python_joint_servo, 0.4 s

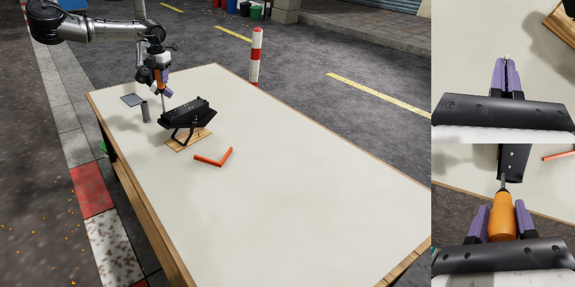R joints 57 42 -80 99 65 -81 -34, 491 -210 342, -1 1 -100, 100 2 -1, 37. L joints -8 8 -53 76 -64 -59 100, 314 67 100, 79 21 -57, 26 -97 0, 2. Torso joints 636. Base. Camera 1166 -1004 788, -37 70 -61, 88 47 0
right.servo_j([0.997, 0.737, -1.396, 1.730, 1.130, -1.418, -0.601])
right.gripper.move(0.037)
left.servo_j([-0.132, 0.136, -0.920, 1.335, -1.116, -1.038, 1.742])
left.gripper.move(0.002)
torso.move(0.636)
base.move(0.000, 0.000, 0.000)

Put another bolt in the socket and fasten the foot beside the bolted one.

right.servo_j([1.015, 0.736, -1.385, 1.772, 1.143, -1.455, -0.568])
right.gripper.move(0.000)
left.gripper.move(0.000)
